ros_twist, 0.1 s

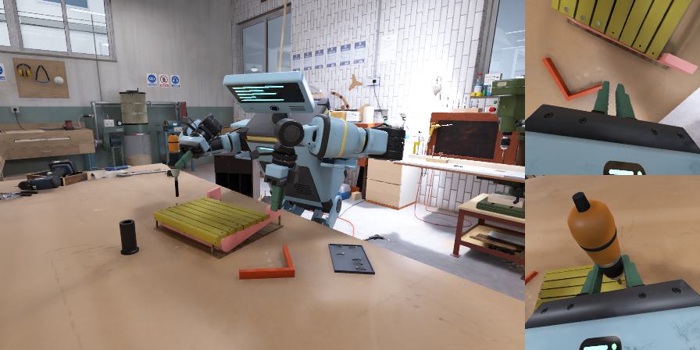R 629 -108 971, 82 0 -57, 1 -100 1, 35. L 577 269 886, 7 -13 -99, -99 -13 -6, 13. Base. Camera 1240 719 1153, -78 -59 -22, -60 80 0

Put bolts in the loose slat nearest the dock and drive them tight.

right_twist: {linear: {x: -0.003, y: 0.008, z: -0.020}, angular: {x: 0.05, y: 0.00, z: -0.04}}
right_gripper: {position: 0.000}
left_twist: {linear: {x: -0.092, y: 0.126, z: -0.019}, angular: {x: -0.75, y: -0.08, z: 0.07}}
left_gripper: {position: 0.013}
cmd_vel: {linear: {x: 0.000, y: 0.000}, angular: {z: 0.00}}
